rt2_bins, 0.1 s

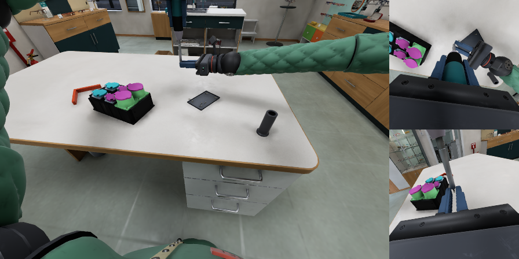R 779 135 175, 18 98 -11, 98 -18 0, 10. L 781 146 323, 0 0 -100, 1 -100 0, 36. Base. Camera 144 10 426, 69 8 -72, 12 -99 0

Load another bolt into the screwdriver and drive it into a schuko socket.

0 128 127 128 128 128 128 234 128 128 128 128 128 128 186 128 128 128
